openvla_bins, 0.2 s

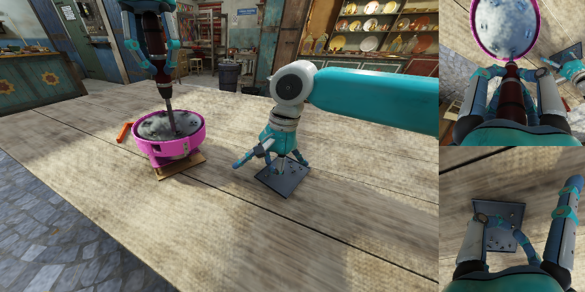R 134 57 392, 0 80 60, -5 -60 80, 9, tips 0 -11 111, 93 0 111, 0 12 111, -94 0 111. L -108 -147 271, 1 82 57, 56 -48 68, 23, tips 0 18 122, 20 0 122, 0 -18 122, -16 0 123. Base. Head 7 37. Camera 316, 0 -80 -60

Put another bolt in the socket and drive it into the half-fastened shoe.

128 128 128 128 128 128 19 128 128 128 128 128 128 128 128 128 128 128 128 128 130 129 128 128 128 16 128 128 128 128 128 128 128 128 128 128 128 128 128 128 128 128 128
